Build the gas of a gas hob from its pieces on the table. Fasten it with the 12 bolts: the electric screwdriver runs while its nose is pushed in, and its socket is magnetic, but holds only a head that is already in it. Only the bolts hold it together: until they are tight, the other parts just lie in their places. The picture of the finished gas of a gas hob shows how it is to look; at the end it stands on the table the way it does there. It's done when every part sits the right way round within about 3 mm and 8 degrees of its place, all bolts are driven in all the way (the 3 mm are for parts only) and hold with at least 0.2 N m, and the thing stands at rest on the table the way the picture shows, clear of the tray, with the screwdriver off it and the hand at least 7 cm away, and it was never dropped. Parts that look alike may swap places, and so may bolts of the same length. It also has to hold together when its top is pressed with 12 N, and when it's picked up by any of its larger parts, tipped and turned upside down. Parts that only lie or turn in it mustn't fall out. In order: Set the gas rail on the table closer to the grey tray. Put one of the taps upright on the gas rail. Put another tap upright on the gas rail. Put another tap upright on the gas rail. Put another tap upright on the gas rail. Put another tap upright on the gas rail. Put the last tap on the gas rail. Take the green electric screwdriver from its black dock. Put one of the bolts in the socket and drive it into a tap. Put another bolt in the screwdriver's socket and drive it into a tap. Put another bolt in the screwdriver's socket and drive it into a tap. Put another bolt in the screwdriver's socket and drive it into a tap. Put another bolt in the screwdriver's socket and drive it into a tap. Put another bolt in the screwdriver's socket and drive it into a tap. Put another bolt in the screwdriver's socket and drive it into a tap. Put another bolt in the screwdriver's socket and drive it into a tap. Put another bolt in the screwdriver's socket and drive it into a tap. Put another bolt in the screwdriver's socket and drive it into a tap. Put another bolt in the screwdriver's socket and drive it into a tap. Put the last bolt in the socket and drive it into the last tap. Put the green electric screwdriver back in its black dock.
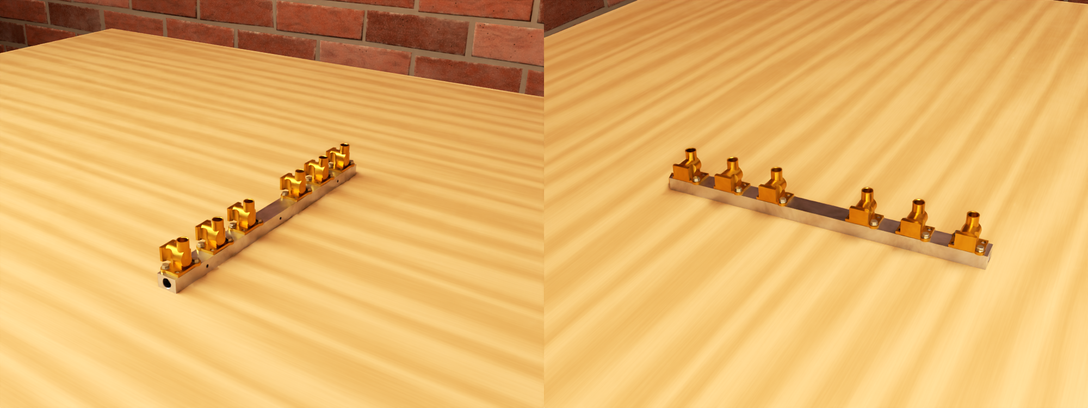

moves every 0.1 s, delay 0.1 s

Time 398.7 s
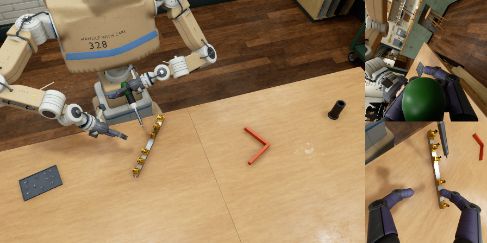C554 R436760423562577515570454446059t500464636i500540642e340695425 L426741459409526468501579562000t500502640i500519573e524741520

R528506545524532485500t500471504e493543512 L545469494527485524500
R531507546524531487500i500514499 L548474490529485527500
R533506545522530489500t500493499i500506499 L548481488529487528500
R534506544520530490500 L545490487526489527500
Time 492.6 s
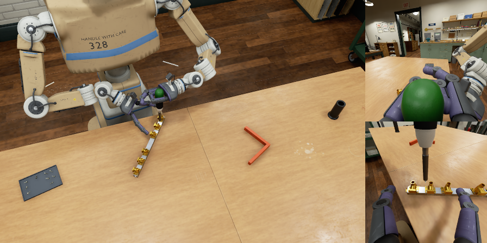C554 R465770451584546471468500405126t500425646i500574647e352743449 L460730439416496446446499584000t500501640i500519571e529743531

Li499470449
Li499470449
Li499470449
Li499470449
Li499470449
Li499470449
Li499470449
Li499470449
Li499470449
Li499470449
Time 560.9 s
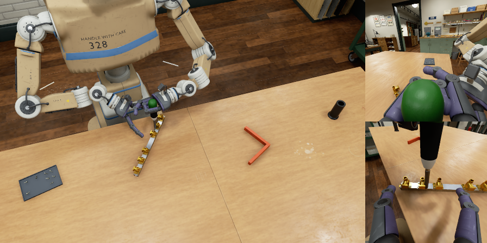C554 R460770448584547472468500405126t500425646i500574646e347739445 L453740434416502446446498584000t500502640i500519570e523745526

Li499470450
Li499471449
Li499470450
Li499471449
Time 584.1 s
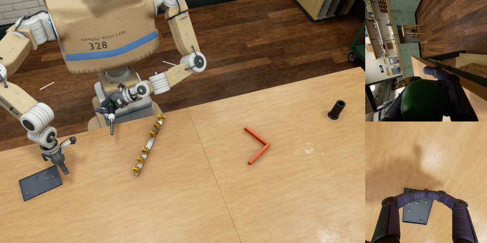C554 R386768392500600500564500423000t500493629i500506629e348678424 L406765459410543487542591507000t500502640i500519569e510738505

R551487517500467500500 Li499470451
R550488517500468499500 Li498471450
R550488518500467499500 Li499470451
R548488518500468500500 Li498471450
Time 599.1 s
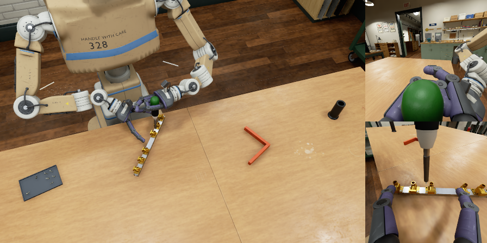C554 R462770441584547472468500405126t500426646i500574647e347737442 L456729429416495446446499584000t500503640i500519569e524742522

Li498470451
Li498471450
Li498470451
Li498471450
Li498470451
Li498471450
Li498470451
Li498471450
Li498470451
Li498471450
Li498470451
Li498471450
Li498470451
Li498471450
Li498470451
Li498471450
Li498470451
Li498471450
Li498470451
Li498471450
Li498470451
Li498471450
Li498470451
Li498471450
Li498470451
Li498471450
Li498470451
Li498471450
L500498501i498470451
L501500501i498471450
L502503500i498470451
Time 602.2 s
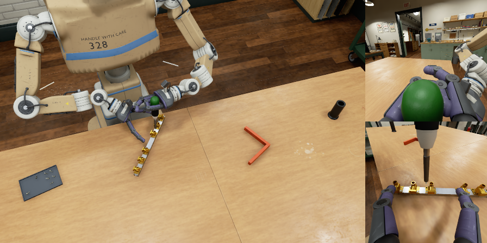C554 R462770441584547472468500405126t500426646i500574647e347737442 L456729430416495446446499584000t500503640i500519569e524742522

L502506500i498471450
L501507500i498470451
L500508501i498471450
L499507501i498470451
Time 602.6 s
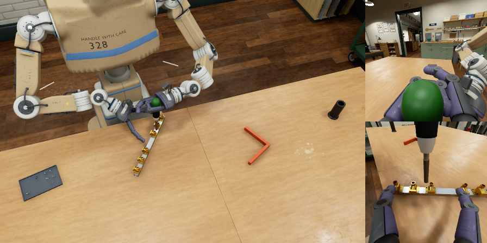C554 R462770441584547472468500405126t500426646i500574647e347737442 L457732429416495445445499584000t500503640i500519569e524742522

L498504500i498471450
L498502500i498470451
Li498471450
Li498470451
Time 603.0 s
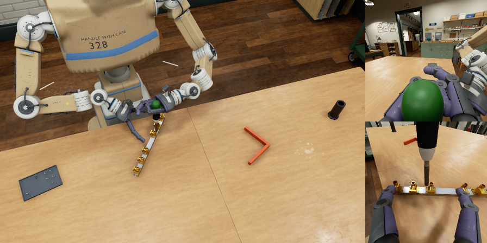C554 R462770441584547472468500405126t500426646i500574647e347737442 L456734429416495446446499584000t500503640i500519569e524743523

Li498471450
Li498470451
Li498471450
Li498470451
Li498471450
Li498470451
Li498471450
Li498470451
Li498471450
Li498470451
Li498471450
Li498470451
Li498471450
Lt500494498i498470451
Li498471450
Li498470451
Li498471450
Li498470451
Li498471450
Li498470451
Li498471450
L499499500i498470451
Li498471450
L499500500i498470451
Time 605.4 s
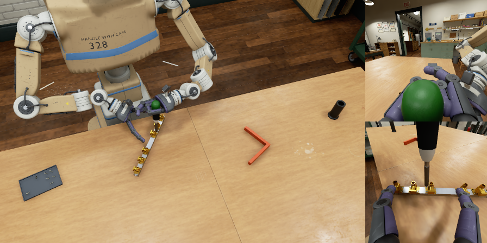C554 R462770441584547472468500405126t500426646i500574647e347737442 L456735429416495446446499584000t500503640i500519569e524743523

L499500501i498471450
L499501501i498470451
L499501501i498471450
Li498470451
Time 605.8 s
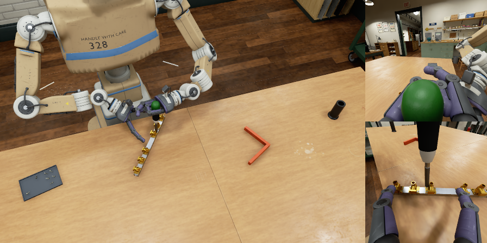C554 R462770441584547472468500405126t500426646i500574647e347737442 L456735429416495446446499584000t500503640i500519569e524743522

L500501501i498471450
Li498470451
Li498471450
Li498470451
Li498471450
Li498470451
Li498471450
Li498470451
Li498471450
Li498470451
Li498471450
Li498470451
Li498471450
Li498470451
Li498471450
Li498470451
Li498471450
Li498470451
Li498471450
Li498470451
Li498471450
Li498470451
L499499501i498471450
L499497501i498470451
L499496501i498471450
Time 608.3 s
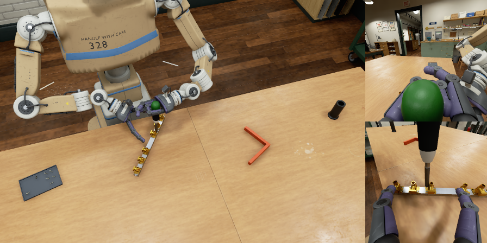C554 R462770441584547472468500405126t500426646i500574647e347737442 L456735429416496445445499584000t500503640i500519569e524742522

Li498470451
L500498502i498471450
L500500502i498470451
L500501501i498471450
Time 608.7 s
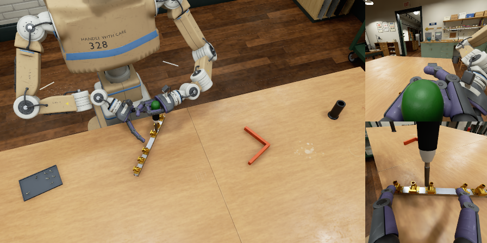C554 R462770441584547472468500405126t500426646i500574647e347737442 L456735429416496446446499584000t500503640i500519569e524743522

L499501500i498470451
Li498471450
Li498470452
Li498471450
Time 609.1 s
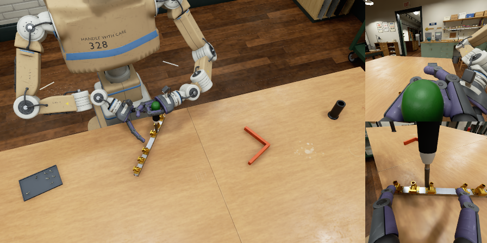C554 R462770441584547472468500405126t500426646i500574647e347737442 L456736429416495446446499584000t500503640i500519569e523743522

Li498470452
Li498471450
Li498470452
L500499501i498471450
L500500501i498470452
L499501501i498471450
L499502501i498470452
L499502501i498471450
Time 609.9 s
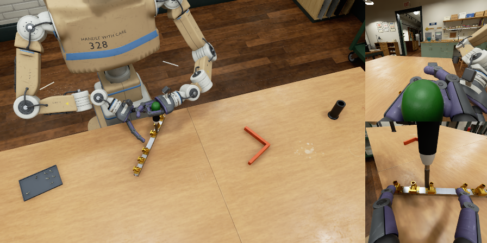C554 R462770441584547472468500405126t500426646i500574647e347737442 L456737429416495446446499584000t500503640i500519569e523743523

L499502502i498470452
L499503501i498471450
L499504501i498470452
Li498471450
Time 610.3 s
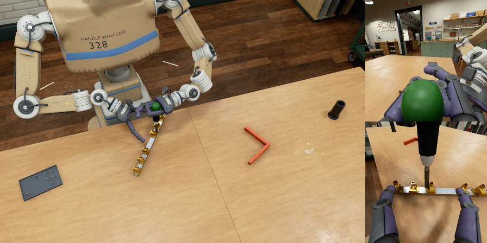C554 R462770441584547472468500405126t500426646i500574647e347737442 L456737429416496445445499584000t500503640i500519569e523743523

Li498470452
Li498471450
L500502502i498470452
Li498471450
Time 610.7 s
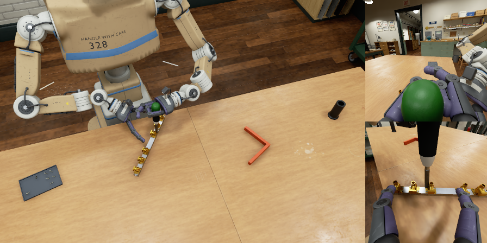C554 R462770441584547472468500405126t500426646i500574647e347737442 L456738429416497445445499584000t500503640i500519569e523743522

Li498470452
L499503501i498471450
Li498470452
Li498471450
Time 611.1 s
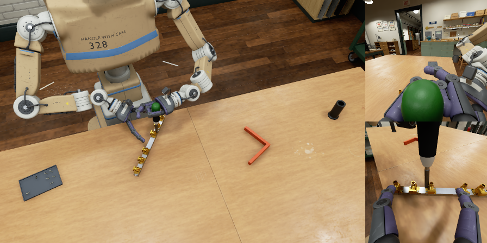C554 R462770441584547472468500405126t500426646i500574647e347737442 L456738428416497445445499584000t500503640i500519569e523743523

Li498470452
Li498471450
L500503502i498470452
Li498471450
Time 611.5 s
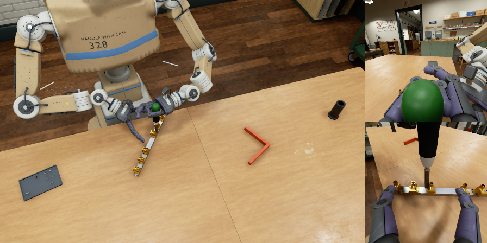C554 R462770441584547472468500405126t500426646i500574647e347737442 L456738428416497445445499584000t500503640i500519569e523743522

Li498470452
Li498471450
L499503502i498470452
Li498471450
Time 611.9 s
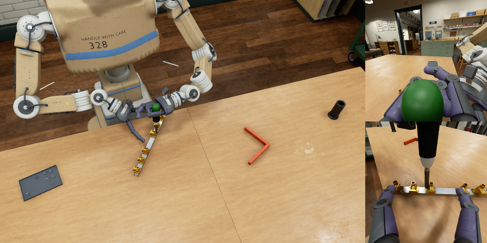C554 R462770441584547472468500405126t500426646i500574647e347737442 L456738429416497445445499584000t500503640i500519569e523743523

Li498470452
Li498471450
Li498470452
L499503501i498471450
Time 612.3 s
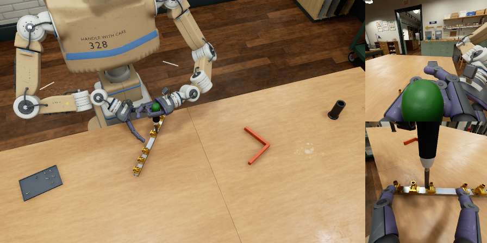C554 R462770441584547472468500405126t500426646i500574647e348737442 L456738429416497445445499584000t500503640i500519569e523743523

Li498470452
Li498471450
Li498470452
L500502502i498471450
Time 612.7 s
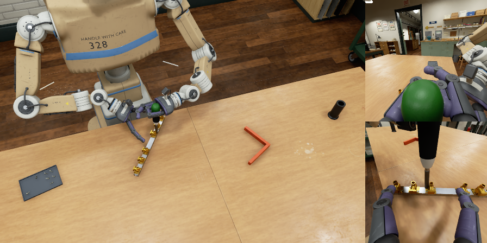C554 R462770441584547472468500405126t500426646i500574647e348736442 L456739428416497445445499584000t500503640i500519569e523743522

Li498470452
Li498471450
Li498470452
Li498471450
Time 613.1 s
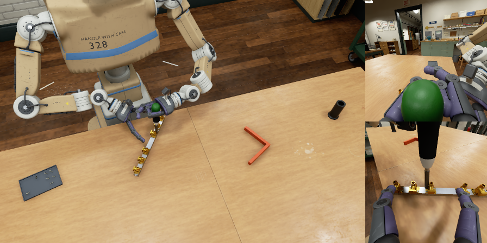C554 R462770441584547472468500405126t500426646i500574647e348737442 L456739428416497445445499584000t500503640i500519569e523743523

Li498470452
Li498471450
Li498470452
Li498471450
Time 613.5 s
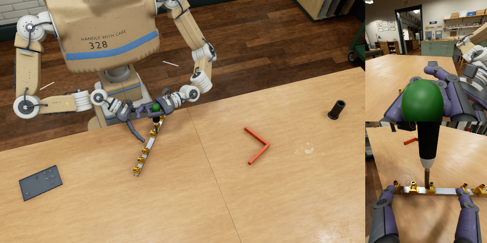C554 R462770441584547472468500405126t500426646i500574647e348736442 L456739428417497445445499584000t500503640i500519569e523743523

Li498470452
Li498471451
Li498470452
Li498471451
Li498470452
Li498471451
R498497501 Li498470452
R496494502 L500502501499497501500i498471451
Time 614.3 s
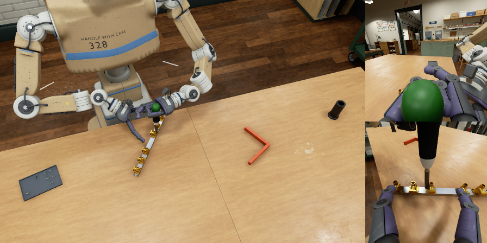C554 R462770441584547472468500405126t500426646i500574647e348736442 L456739428416497445445499584000t500503640i500519569e523743523

R494490503 L501491500499496500500i498470452
R493488504 L500461500i498471451e506494497
R493490502 L500444501i498470452
L499458502500500501500i498471451
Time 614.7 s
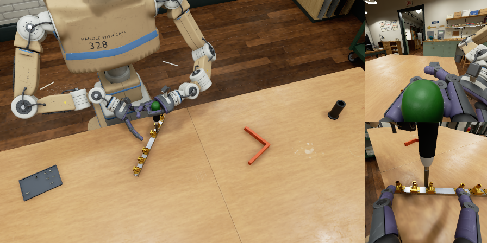C554 R460767442584547472468500405126t500426646i500574647e346736442 L457733428418497442442499582000t500503640i500519569e524743523

Li498470452
Li498471451
Li498470452
Li498471451
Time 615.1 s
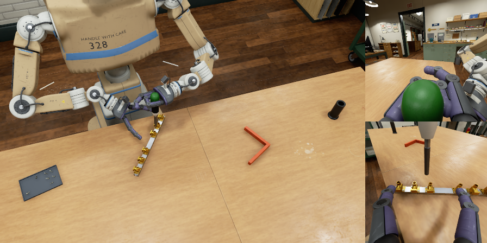C554 R459766442584547472468500405126t500426646i500574647e345735441 L457723428418496442442499582000t500503640i500519569e525741521

Li498470452
Li498471451
Li498470452
Li498471451
Li498470452
Li498471451
Li498470452
Li498471451
Li498470452
Li498471451
Li498470452
Li498471451
Li498470452
Li498471451
Li498470452
Li498471451
Li498470452
Li498471451
Li498470452
Li498471451
Li498470452
Li498471451
Li498470452
Li498471451
Li498470452
Li498471451
Li498470452
Li498471451
Li498470452
Li498471451
Li498470452
Li498471451
Li498470452
Li498471451
Li498470452
Li498471451
Li498470452
R496499499498498502500 L496497502499500498500i498471451
R490500494495496505500 L491495504497501496500i498470452
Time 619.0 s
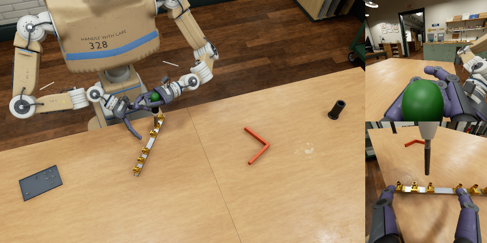C554 R459766442584547472468500405126t500426646i500574647e345735441 L457723428418495442442499582000t500504640i500519569e525741521

R479500486489492510500 L480494507494502491500i498471451
R469500478484486516500t500501500i500499500 L469494512490504487500i498470452
R461502472481482521500t500512500i500488500e482452475 L461495515487505484500i498471451
R457504469480480523500i500488500 L457498518485507482500i498470452
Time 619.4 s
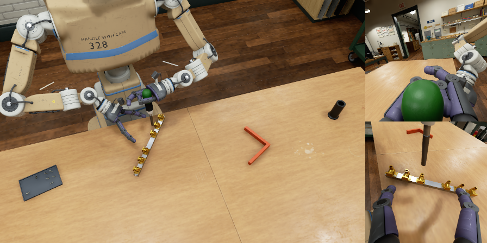C554 R449766435579556475484479404126t500426646i500573647e339727436 L447722432416500446447516583000t500504640i500519569e524740519

R456504468480478524500t500511500i500489500 L456502520484508481500i498471451
R456504468481476524500t500507499i500489499 L457506522483508480500i498470452
R456504468482474524500t500506500i500489500e489463493 L459511523482509480500i498471451
R455504468484473523500t500505500i500489500 L462515523481511480500i498470452
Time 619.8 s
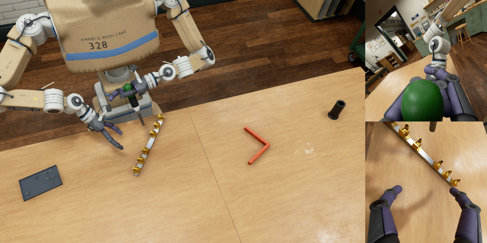C554 R431769422565573480525454415100t500441646i500557647e332709430 L429724440412510454464548580000t500504640i500519569e520740513

R456503467485472523500t500506500i500488499 L465521523480512481500i498471451
R456504468487471522500t500507500i500488495 L468526523479513481500i498470452
R457503468488470521500t500508500i500488491 L472531522479514481500t500493497i498471451
R457503468490469521500t500508500i500487485 L476534521478515481500i498470452
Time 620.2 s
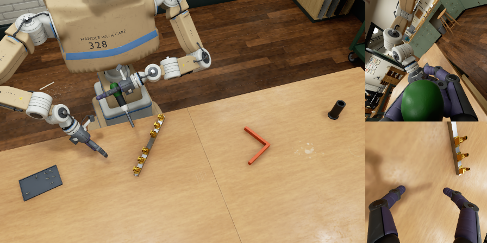C554 R412771409547587486569454444078t500448646i500542644e327698430 L414734449409522465493576565000t500504640i500519569e516739510

R457503468492468520500t500508497i500489488e511480494 L481538520478516482500i498471451
R458503468493467520500t500508494i500489492 L486542518478517483500i498470452
R458504468495466519500t500508491i500490498 L491542514478518485500i498471451
R458505469496466519500t500511488i500487499 L495542510478518486500i498470452e498494489
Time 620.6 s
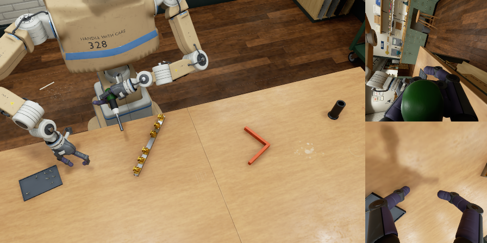C554 R394774396527596493595472487053t500458642i500528631e330691428 L407751457409534477524590536000t500503640i500519569e512739508

R458504469498466517500t500511489i500488500 L498535507482516488500i498471451
R460503471499468516500t500509493i500489500 L500524505487511491500i498470452
R468502476500474513500t500507497i500495500 L501512503492506495500i498471451
R477501483500480510500t500505499i500496500 L501505502497503497500i498470452
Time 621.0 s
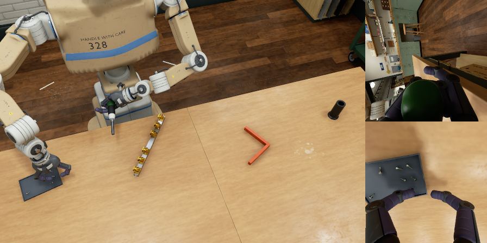C554 R376776384507600500594494533028t500471631i500515631e339687425 L405765459410542486541591508000t500503640i500519569e511738505

R486499491500488507500t500505500 Li498471451
R494499497t500512500i500498500 Li498470452
Rt500503499i500497498 L501498501499499499500i498471451
Rt500506497i500491495 Li498470452
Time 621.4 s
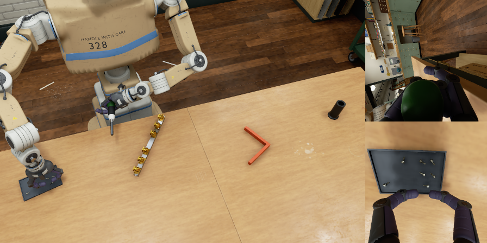C554 R371777380500600501589500546016t500480630i500513631e347686424 L406766459410542487542591507000t500503640i500519569e511737504

R501498502t500507495i500486492 Li498471451
Rt500510495i500484491 Li498470452
Rt500509497i500490495 Li498471451
Rt500501503i500511507 Li498470452
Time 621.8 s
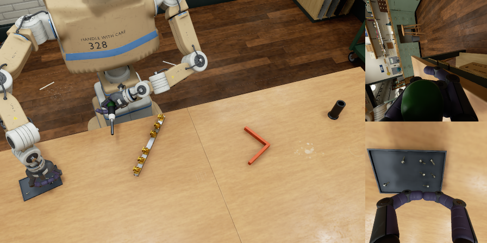C554 R371777380499600501589500546000t500487626i500500624e347686424 L406766459411543486542591506000t500503640i500519569e511737504

Li498471451
Rt500499503 Li498470452
Ri500505502 Li498471451
Rt500500501 Li498470452
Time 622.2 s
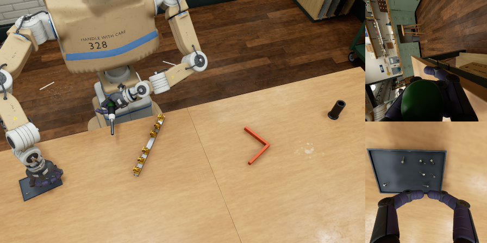C554 R371777380499600501589500546007t500487629i500511631e347686424 L406766459411543486542591506000t500503640i500519569e511737504

Li498471451
Li498470452
Li498471451
Li498470452
Li498471451
Li498470452
Li498471451
Li498470452
Li498471451
Li498470452
Li498471451
Li498470452
Li498471451
Li498470452
Li498471451
Li498470452
Li498471451
Li498470452
Li498471451
Li498470452
Li498471451
Li498470452
Li498471451
Li498470452
Li498471451
Li498470452
Li498471451
Li498470452
Li498471451
Rt500505500i500495500 Li498470452
R500501501500498500500 Li498471451
R499505499500496500500t500505500i500495500 Li498470452
R499508499500496500500t500504500i500495500 Li498471451
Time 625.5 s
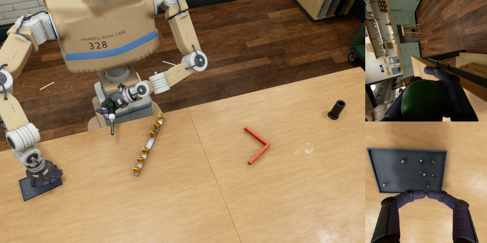C554 R371778380499600501588500547000t500492630i500508631e347687424 L406766459411543486542591506000t500503640i500519569e511737504

R499508500499497500500t500499500i500498499 Li498470452
R499506502t500502498i500495497 Li498471451
R498503503t500504497i500492495 Li498470452
R496500505500500500500t500506497i500491495 Li498471451
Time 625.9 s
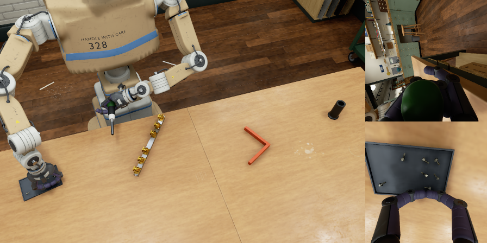C554 R370781379499600500586500551000t500492630i500506630e348689423 L406766459411543486542590506000t500503640i500519569e511737504

R494499507 Li498470452
R491498508 Li498471451
R489498508 Li498470452
R489498507 Li498471451
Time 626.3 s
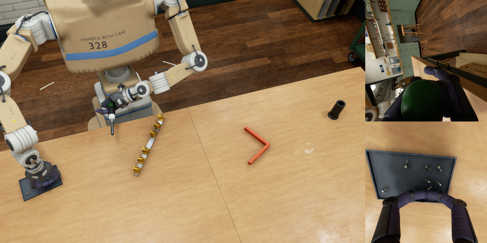C554 R367782381499600500586500551000t500493629i500505630e344689424 L406766459411543486542591506000t500503640i500519569e511737504

R491497506e493496501 Li498470452
R494493505t500502498i500495497 Li498471451
R500489504t500498500i500501499 Li498470452
R504487503t500495500i500506500 Li498471451
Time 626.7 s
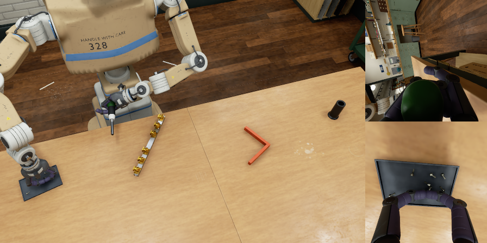C554 R364780383499600500586500551000t500493629i500505630e340687425 L406766459411543486542591506000t500503640i500519569e511738504

R505488503t500495500i500507500 Li498470452
R504491503 Li498471451
R502495503 Li498470452
Li498471451
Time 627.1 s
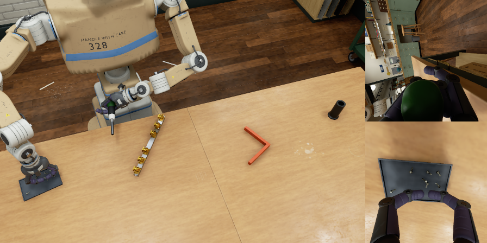C554 R365777383499600500586500551007t500488630i500512630e339685425 L406766459411543486542591506000t500503640i500519569e511738504

Li498470452
Li498471451
Li498470452
Li498471451
Li498470452
Li498471451
Li498470452
Li498471451
Li498470452
Li498471451
Li498470452
Li498471451
Li498470452
Li498471451
Li498470452
Li498471451
Li498470452
Li498471451
Li498470452
Li498471451
Li498470452
Li498471451
Li498470452
Li498471451
Li498470452
Li498471451
Li498470452
Li498471451
Li498470452
Li498471451
Li498470452
Li498471451
Li498470452
Li498471451
Li498470452
R500498502500501500500 Li498471451
R500500502500506500500 Li498470452
R499503503500513500500 Li498471451
R498506504500521500500 Li498470452
